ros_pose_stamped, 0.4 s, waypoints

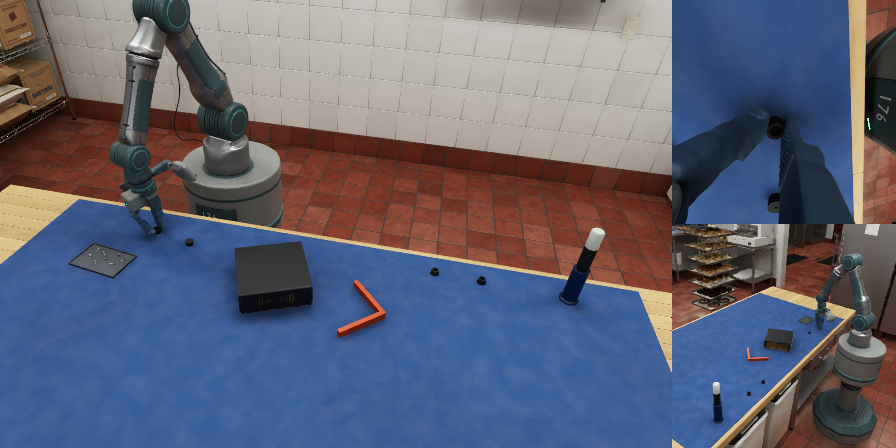R 370 -76 17, -12 6 -99, -86 48 14, 18. Base. Camera 1375 664 884, -79 -16 -59, -23 97 3
pose: {position: {x: 0.3701, y: -0.0762, z: 0.0165}, orientation: {x: 0.505, y: -0.861, z: -0.058, w: 0.036}}
gripper: {position: 0.0181}
base: {forward: 0.0000, left: 0.0000, turn_left: 0.000}

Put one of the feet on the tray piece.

pose: {position: {x: 0.3711, y: -0.0722, z: 0.0303}, orientation: {x: 0.505, y: -0.861, z: -0.058, w: 0.035}}
gripper: {position: 0.0143}
base: {forward: 0.0001, left: -0.0002, turn_left: 0.000}
